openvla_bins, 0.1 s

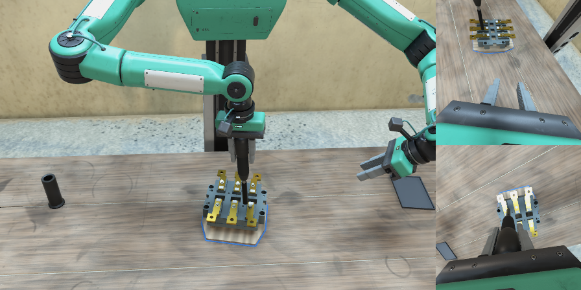R 62 30 984, 9 81 58, -97 -6 22, 35. L 373 66 1009, -62 39 69, 45 -54 71, 36. Camera 864, 0 -80 -60

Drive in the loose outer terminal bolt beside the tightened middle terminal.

128 129 128 128 128 128 1 128 128 128 128 128 128 83
